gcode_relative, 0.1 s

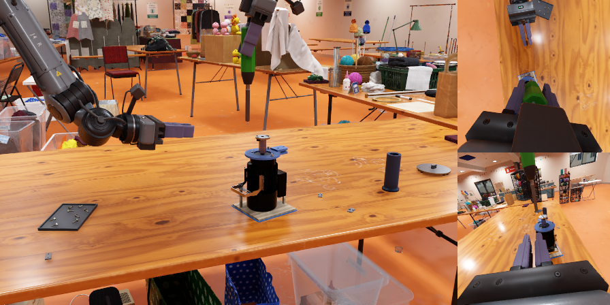R 259 -115 985, 12 98 -15, 99 -13 0, 12. L 292 32 1167, -17 -30 -94, -88 48 0, 37. Base. Camera 1160 -602 1236, -79 53 -29, 56 83 -1

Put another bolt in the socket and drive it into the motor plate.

T1 G91 G1 X0.0 Y-1.3 Z0.0
T2 G91 G1 X12.5 Y13.4 Z-4.4 A0.0 B0.0 C0.0 S26.8
